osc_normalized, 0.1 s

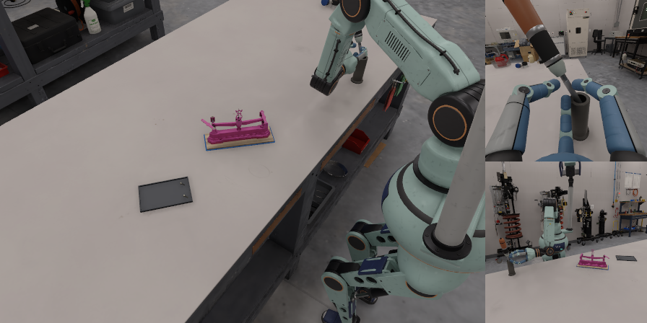R 394 -464 131, 0 -100 1, -83 0 -56, 23, tips 0 -20 147, 17 10 147, -17 9 146. Base. Camera -14 779 836, 42 -55 -73, -80 -60 -1

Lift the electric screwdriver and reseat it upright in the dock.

[0.002, -0.006, 0.000, 0.000, 0.000, 0.000, 0.67, 0.000, 0.000, 0.000, 0.000, 0.000, 0.000, 0.000, 0.000, 0.000, 0.000, 0.000, 0.000]
